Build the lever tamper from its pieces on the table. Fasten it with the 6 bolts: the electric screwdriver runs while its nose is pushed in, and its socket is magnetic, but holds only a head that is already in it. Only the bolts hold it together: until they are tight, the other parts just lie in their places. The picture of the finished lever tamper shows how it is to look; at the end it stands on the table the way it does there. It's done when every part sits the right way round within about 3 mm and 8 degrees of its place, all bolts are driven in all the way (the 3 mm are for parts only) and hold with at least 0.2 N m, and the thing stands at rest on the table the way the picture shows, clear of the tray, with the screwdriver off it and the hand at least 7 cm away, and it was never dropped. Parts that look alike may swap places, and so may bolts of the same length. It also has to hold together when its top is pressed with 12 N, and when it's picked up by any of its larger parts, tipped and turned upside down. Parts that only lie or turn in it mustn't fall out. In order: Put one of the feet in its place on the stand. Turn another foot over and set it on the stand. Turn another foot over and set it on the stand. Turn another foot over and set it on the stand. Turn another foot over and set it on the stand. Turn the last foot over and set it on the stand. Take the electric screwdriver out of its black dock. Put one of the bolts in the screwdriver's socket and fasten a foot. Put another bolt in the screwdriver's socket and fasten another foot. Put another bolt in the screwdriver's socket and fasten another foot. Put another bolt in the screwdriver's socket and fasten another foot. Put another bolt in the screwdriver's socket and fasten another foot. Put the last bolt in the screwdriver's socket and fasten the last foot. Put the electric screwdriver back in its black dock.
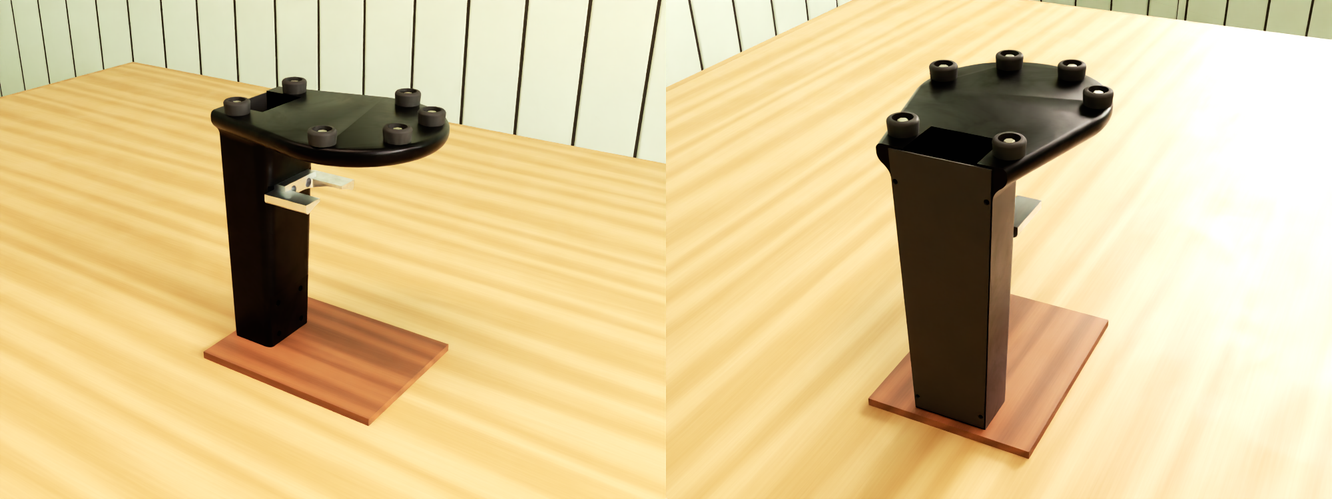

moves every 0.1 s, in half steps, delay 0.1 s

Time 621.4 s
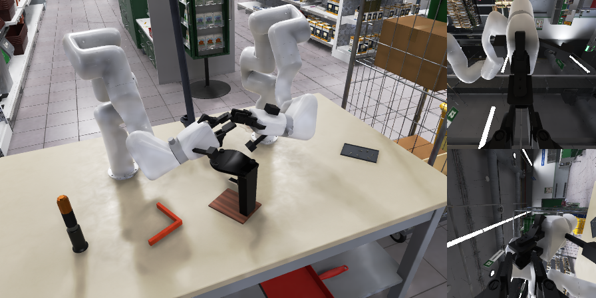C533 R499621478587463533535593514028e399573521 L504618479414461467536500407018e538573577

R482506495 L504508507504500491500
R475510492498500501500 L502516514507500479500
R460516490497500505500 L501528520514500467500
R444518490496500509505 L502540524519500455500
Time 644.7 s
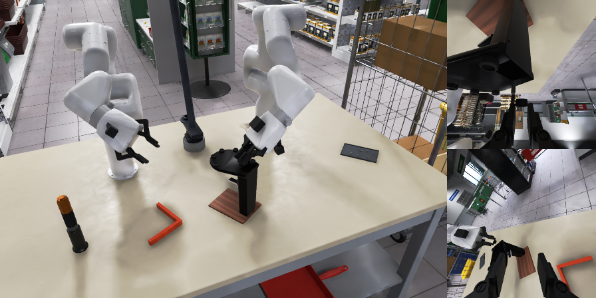C533 R438634456576550460436564458048e378585583 L508649468433570475535500406018e540571583

R397512464510520559500 L498510501
R398516468518518557500
R399518469523514554500
R399518469530512548500
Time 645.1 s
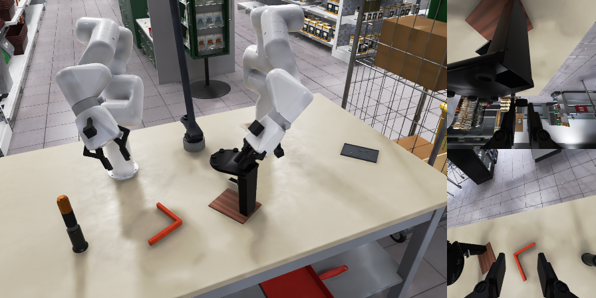C533 R416637449542578454410532472048e393584583 L508652468434571475535500406018e538571582

R399516469536512542500
R401516471540510535500e519454393
R402516475541508528500
R416520481539506521500
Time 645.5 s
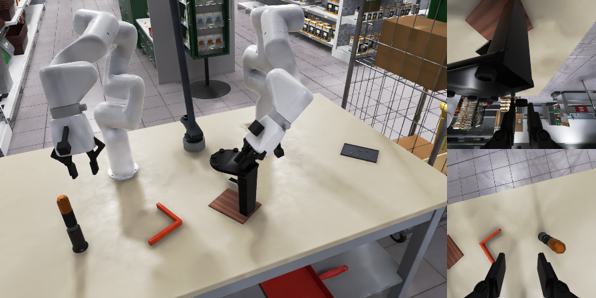C533 R394640442512596473402507484048e400575565 L508652468434571475536500407018e539571582

R434524485535504513500
R454528490527504507500
R471526493518504504500
R487520499
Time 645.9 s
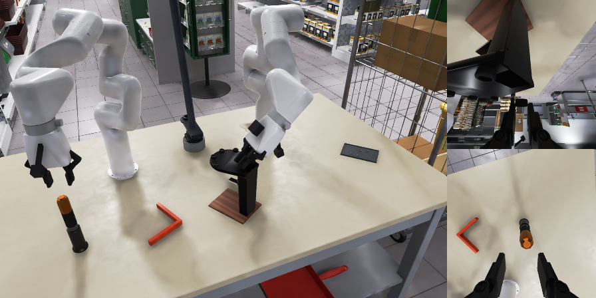C533 R379644439501600496401500489048e395570546 L508652468434571475535500406018e538571582

R498512501502500501500
R500506500
hold
R500500500
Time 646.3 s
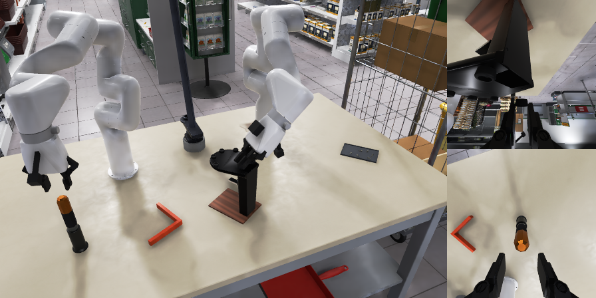C533 R377647439500600500401500489048e394570543 L508652468434571475535500406018e538571582

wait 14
L500502500
L502506499
L502514499
L500518500
L498516501
